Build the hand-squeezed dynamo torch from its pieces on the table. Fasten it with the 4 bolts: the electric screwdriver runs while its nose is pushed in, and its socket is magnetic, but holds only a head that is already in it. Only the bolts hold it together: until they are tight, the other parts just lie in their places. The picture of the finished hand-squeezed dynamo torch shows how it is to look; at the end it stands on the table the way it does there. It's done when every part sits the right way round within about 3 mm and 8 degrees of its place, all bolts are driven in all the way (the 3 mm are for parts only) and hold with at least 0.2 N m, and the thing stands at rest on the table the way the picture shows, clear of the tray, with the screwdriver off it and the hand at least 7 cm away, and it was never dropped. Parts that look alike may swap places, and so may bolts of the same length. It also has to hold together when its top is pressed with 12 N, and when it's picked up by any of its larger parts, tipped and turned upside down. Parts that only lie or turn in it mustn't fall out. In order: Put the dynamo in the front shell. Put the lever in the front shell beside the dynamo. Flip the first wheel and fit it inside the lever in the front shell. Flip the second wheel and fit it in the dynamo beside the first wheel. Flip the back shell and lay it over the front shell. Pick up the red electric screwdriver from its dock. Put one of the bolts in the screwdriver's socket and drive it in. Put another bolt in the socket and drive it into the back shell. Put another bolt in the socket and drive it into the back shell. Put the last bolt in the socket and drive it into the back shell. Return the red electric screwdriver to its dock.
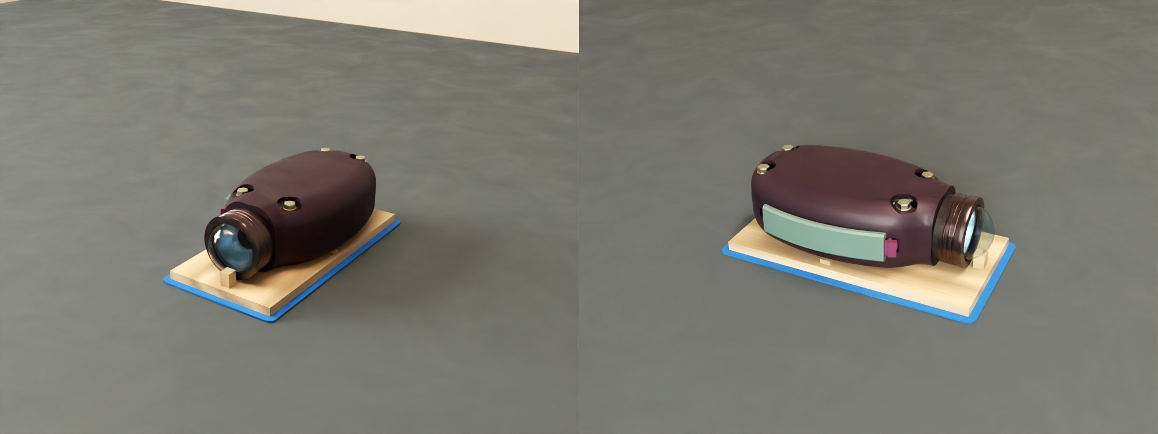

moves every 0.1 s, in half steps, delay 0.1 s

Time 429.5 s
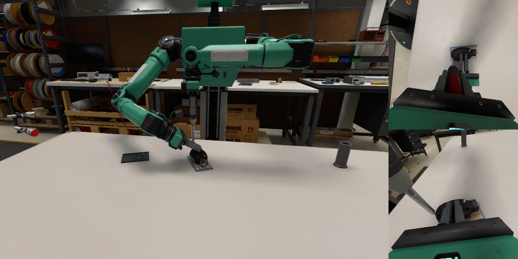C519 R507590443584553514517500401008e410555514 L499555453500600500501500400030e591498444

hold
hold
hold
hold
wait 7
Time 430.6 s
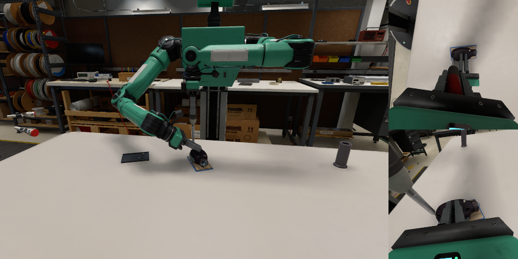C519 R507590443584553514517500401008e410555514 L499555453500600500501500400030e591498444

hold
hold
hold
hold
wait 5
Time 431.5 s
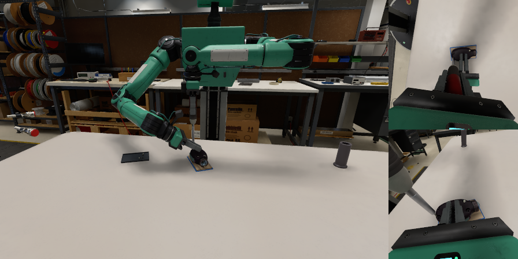C519 R507590443584553514517500401008e410555514 L499555453500600500501500400030e591498444

hold
hold
hold
hold
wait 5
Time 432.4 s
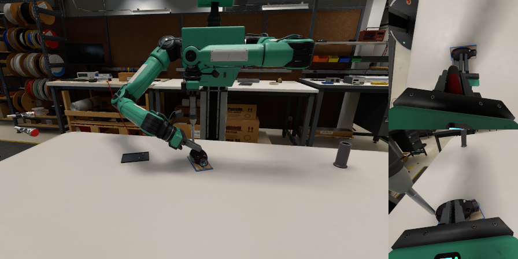C519 R507590443584553514517500401008e410555514 L499555453500600500501500400030e591498444

hold
hold
hold
hold
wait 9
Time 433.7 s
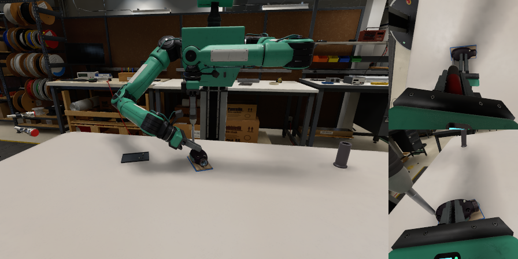C519 R507590443584553514517500401008e410555514 L499555453500600500501500400030e591498444

hold
hold
hold
hold
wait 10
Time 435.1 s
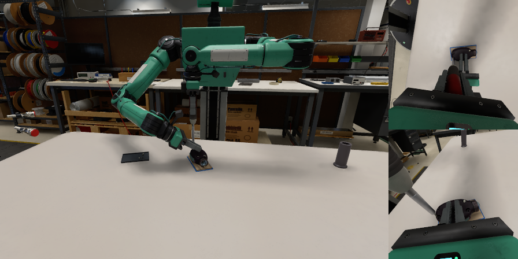C519 R507590443584553514517500401008e410555514 L499555453500600500501500400030e591498444

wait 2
R502500502
R502502502
R502502502
hold
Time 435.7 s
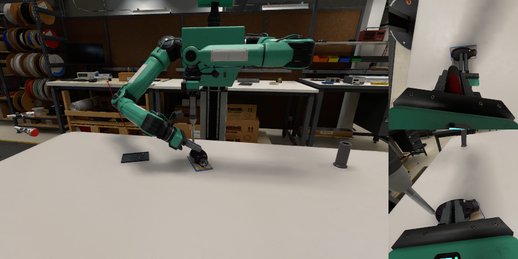C519 R507591443584553514517500401008e410555514 L499555453500600500501500400030e591498444

hold
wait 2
R500500502
R500502502
R502502502 L502500502
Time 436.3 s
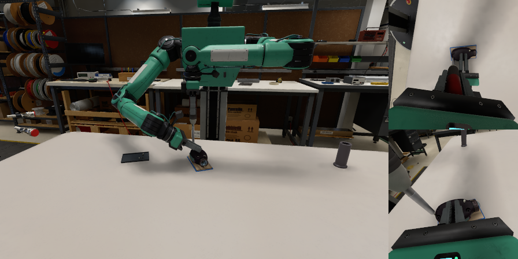C519 R507591443584553514517500401008e411555514 L499555453500600500501500400030e591498444

R502502502 L500506500
R502502502 L500510500
R502502502 L500510500
R502502502 L500506502
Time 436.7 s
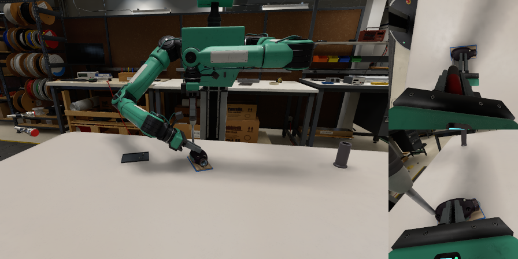C519 R507592443584553514517500401008e411555514 L499557453500600500501500400030e591499444

hold
R500504502
hold
hold
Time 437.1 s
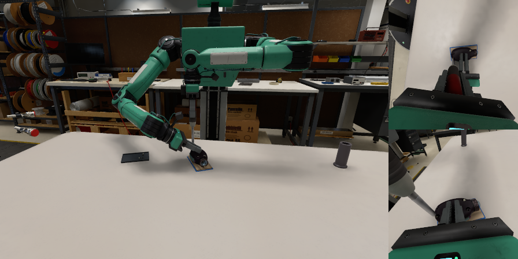C519 R507592443584553514517500401008e411555514 L498558453500600500501500400030e591500444

hold
L502498500
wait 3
L500498502
hold
L502500502
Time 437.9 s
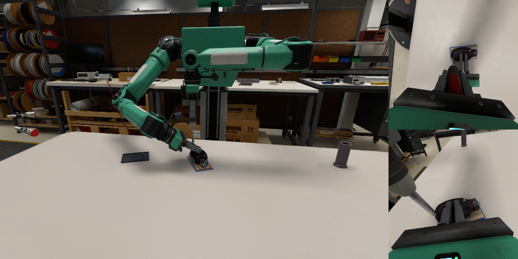C519 R507592443584552514517500401008e411556514 L498558453500600500501500400030e591500444

L504500502
L502496502
L502496502
hold
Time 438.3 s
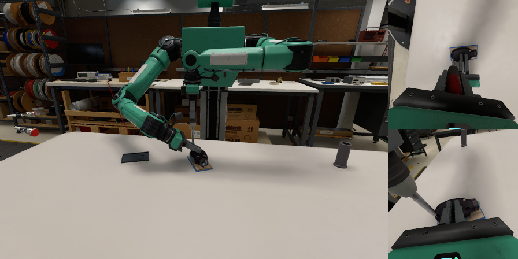C519 R507592443584552514517500401008e411556514 L499559453500600500501500400030e591500444

hold
hold
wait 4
L502498500
hold
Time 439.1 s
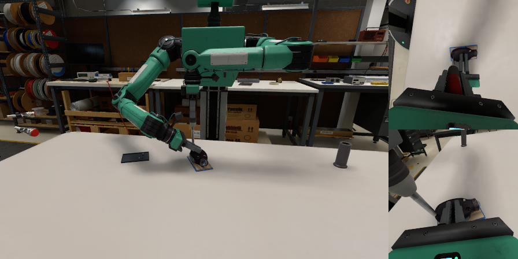C519 R507592443584552514517500401008e411556514 L499559453500600500501500400030e591500444

L504500500
L502500502
L502498504
L500498504
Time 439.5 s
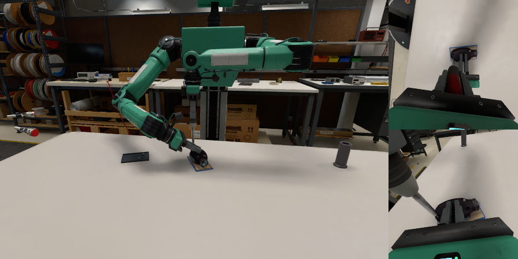C519 R507592443584552514517500401008e411556514 L499559453500600500501500400030e591500444

hold
L498500502
hold
L500498500
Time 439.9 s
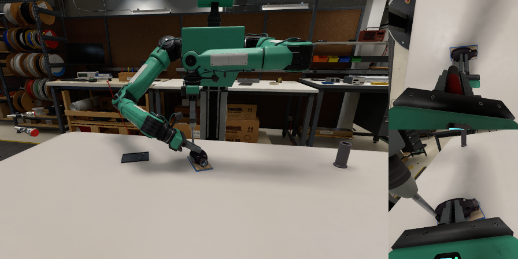C519 R507592443584552514517500401008e411556514 L498559453500600500501500400030e591500444

L502498498
L502498498500500500500
L504500500
L504500502
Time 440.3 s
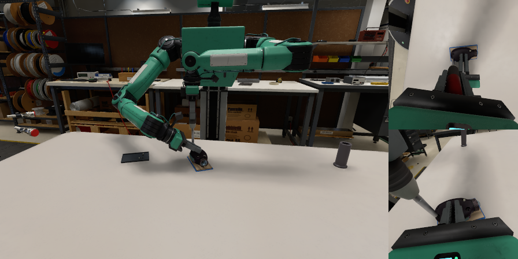C519 R507592443584552514517500401008e411556514 L498560453500600500501500400030e591500444

hold
L502498504
L500498504
hold
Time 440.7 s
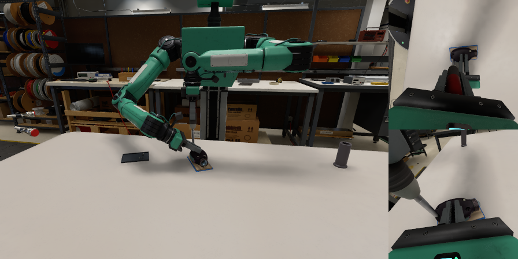C519 R507592443584552514517500401008e411556514 L499560453500600500501500400030e591501444

hold
hold
Le500516502
hold
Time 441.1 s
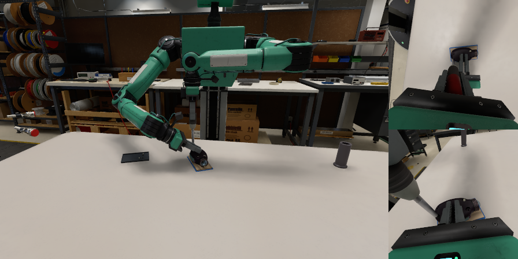C519 R507592443584552514517500401008e411556514 L499560453500600500501500400030e591501444

hold
L502500500
L502504500
L502504500
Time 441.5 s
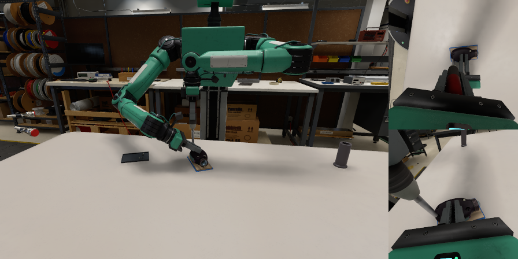C519 R507592443584552514517500401008e411555514 L499561453500600500501500400030e591503445

L500502502
L500500502
L500500500
L502500500
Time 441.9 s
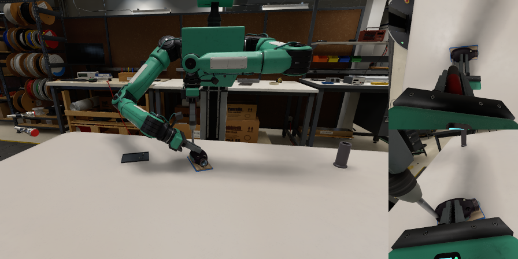C519 R507592443584552514517500401008e411555514 L498562453500600500501500400030e591503445

L502500502
L502500502
L502502502
L502498502
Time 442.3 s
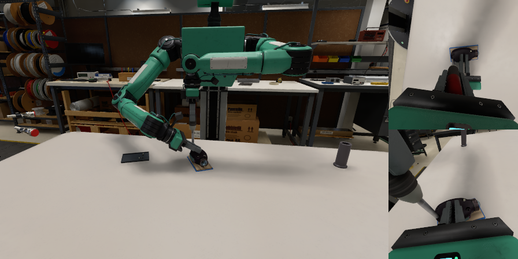C519 R507592443584552514517500401008e411555514 L498562453500600500501500400030e591504445

hold
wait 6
L500500500
L500504500
L502506500
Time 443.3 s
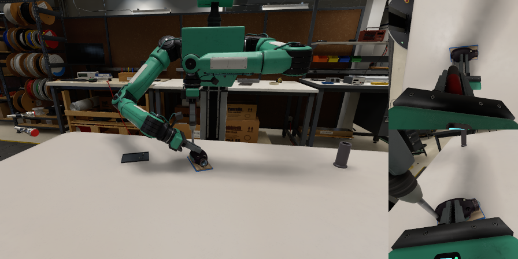C519 R507592443584552514517500401008e411555514 L498562453500600500501500400030e591504445

L502508502
hold
L502506502
L502506500
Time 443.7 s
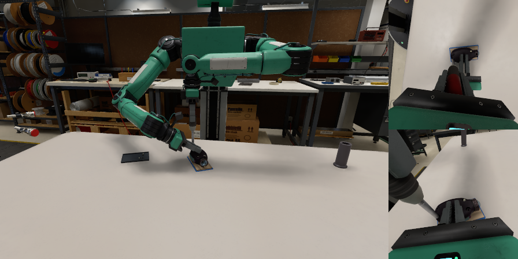C519 R507592443584552514517500401008e411555514 L498563453500600500501500400030e591504445

L502508500
hold
L502508502
hold
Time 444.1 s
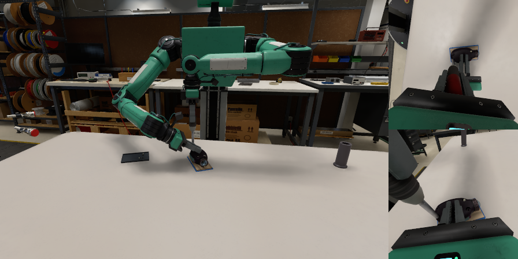C519 R507592443584552514517500401008e411555514 L498563453500600500501500400030e591504445

hold
L502508500
hold
hold
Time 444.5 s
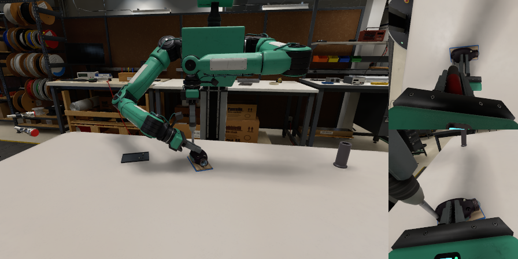C519 R507592443584552514517500401008e411555514 L498563453500600500501500400030e591504445

L502508502
hold
hold
L502508500
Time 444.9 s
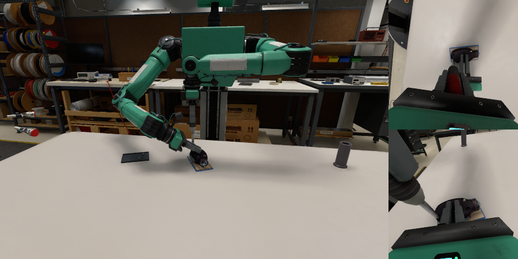C519 R507592443584552514517500401008e411555514 L498563453500600500501500400030e591504445

hold
hold
L502508502
L502510502
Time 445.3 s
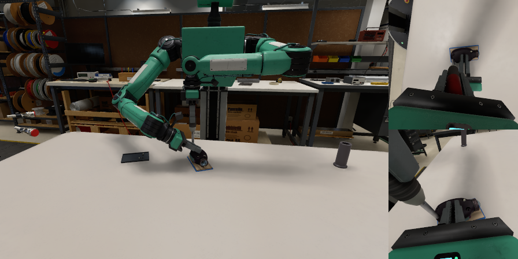C519 R507592443584552514517500401008e411555514 L498564453500600500501500400030e591505445

hold
hold
hold
hold
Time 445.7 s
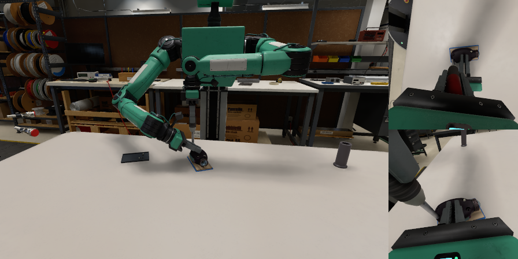C519 R507592443584552514517500401008e411555514 L498564453500600500501500400030e591505445

hold
hold
L502508500
hold
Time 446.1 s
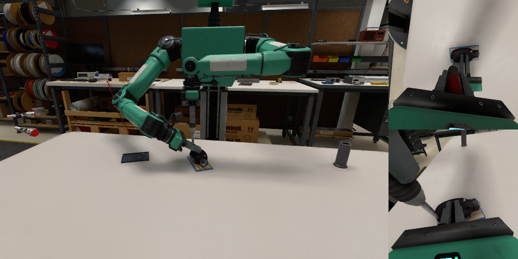C519 R507592443584552514517500401008e411555514 L498564453500600500501500400030e591505445

L502510502
hold
L502508502
hold
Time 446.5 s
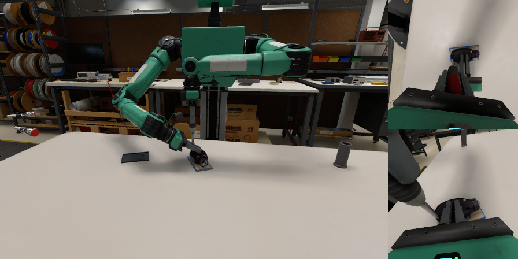C519 R507592443584553514517500401008e411555514 L498564453500600500501500400030e591505445

L502508500
hold
hold
L502510502
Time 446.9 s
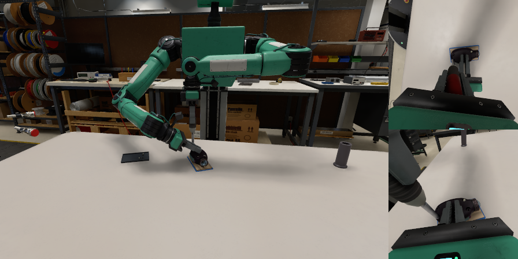C519 R507592443584552514517500401008e411555514 L498564453500600500501500400030e591505445

hold
L502508502
hold
L502508500
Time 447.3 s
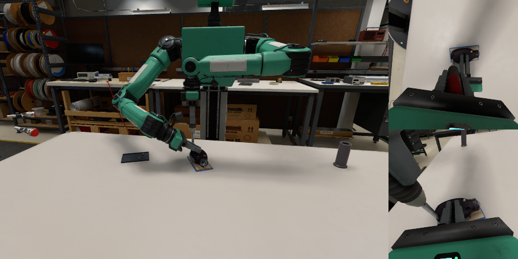C519 R507592443584552514517500401008e411555514 L498565453500600500501500400030e591505445

hold
hold
L502510502
hold
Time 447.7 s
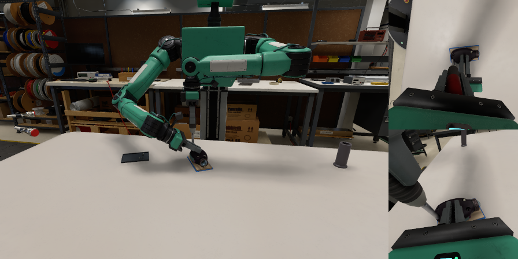C519 R507592443584552514517500401008e411555514 L498565453500600500501500400030e591505445

hold
hold
hold
Le502530506
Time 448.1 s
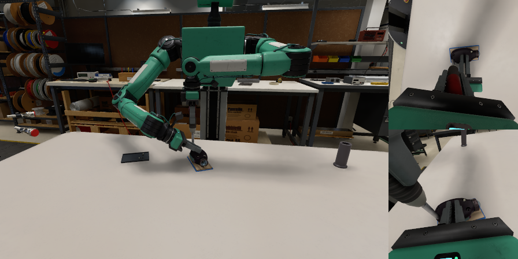C519 R507592443584553514517500401008e411555514 L498565453500600500501500400030e591505445

hold
R502504502
hold
hold
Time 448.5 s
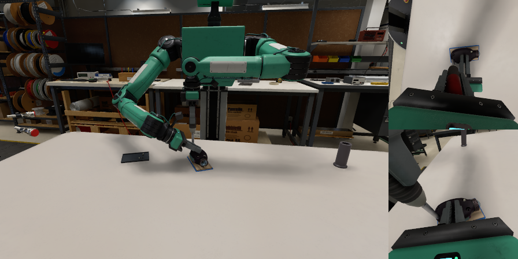C519 R507592443584553514517500401008e411555514 L498565453500600500501500400030e591508445

hold
hold
hold
hold
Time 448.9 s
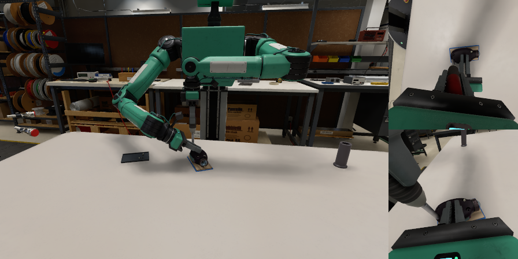C519 R507592443584552514517500401008e411555514 L498565453500600500501500400030e591508445

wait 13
L502508500
L502498502
L500484502
L500460502
L500432502
